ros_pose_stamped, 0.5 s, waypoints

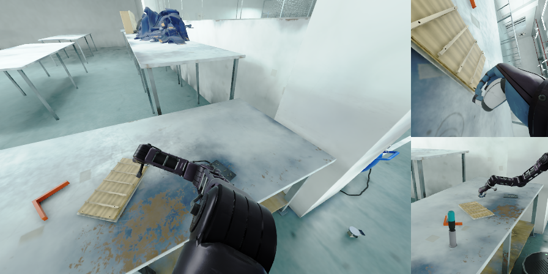R 526 -427 71, -3 -39 -92, 100 -3 -2, 0, tips 15 34 91, 16 44 92, 5 36 60, -9 34 53, -18 33 48. Base. Head -70 39. Camera 79 -84 639, 26 -73 -63, -94 -33 0
pose: {position: {x: 0.5263, y: -0.4273, z: 0.0706}, orientation: {x: 0.703, y: 0.683, z: -0.150, w: 0.131}}
gripper: {position: 0.0000}
thumb: {thumb_x: 0.0154, thumb_y: 0.0335, thumb_z: 0.0906}
index: {index_x: 0.0159, index_y: 0.0443, index_z: 0.0919}
middle: {middle_x: 0.0053, middle_y: 0.0363, middle_z: 0.0604}
ring: {ring_x: -0.0085, ring_y: 0.0344, ring_z: 0.0532}
little: {little_x: -0.0180, little_y: 0.0333, little_z: 0.0481}
base: {forward: 0.0000, left: 0.0000, turn_left: 0.000}
head: {pan: -1.230, tilt: 0.682}

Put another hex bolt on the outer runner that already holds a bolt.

pose: {position: {x: 0.5542, y: -0.4364, z: 0.0730}, orientation: {x: 0.659, y: 0.654, z: -0.279, w: 0.246}}
thumb: {thumb_x: 0.0157, thumb_y: 0.0343, thumb_z: 0.0900}
index: {index_x: 0.0158, index_y: 0.0440, index_z: 0.0915}
middle: {middle_x: 0.0053, middle_y: 0.0364, middle_z: 0.0607}
ring: {ring_x: -0.0086, ring_y: 0.0345, ring_z: 0.0524}
little: {little_x: -0.0178, little_y: 0.0333, little_z: 0.0481}
head: {pan: -1.228, tilt: 0.682}
